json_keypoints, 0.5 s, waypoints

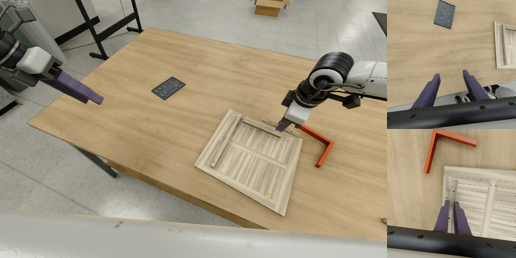R 499 -284 82, 18 -9 -98, -84 50 -20, 12. L 467 336 202, 21 -37 -91, -30 -91 30, 60. Base. Head 4 55. Camera 142 5 540, 57 4 -82, 7 -100 0
{"right": {"points": [476.6, -272.7, 199.4, 512.1, -291.6, 85.2, 485.1, -275.7, 78.7]}, "left": {"points": [442.2, 379.5, 310.5, 455.5, 299.2, 213.7, 479.2, 371.9, 189.8]}, "base": [0.0, 0.0, 0.000], "head": [0.070, 0.959]}

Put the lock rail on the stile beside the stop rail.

{"right": {"points": [487.1, -218.5, 167.8, 521.0, -235.1, 53.4, 503.3, -226.2, 48.7]}, "left": {"points": [442.1, 379.5, 309.7, 455.2, 299.1, 212.9, 478.9, 371.7, 188.9]}, "head": [0.067, 0.958]}
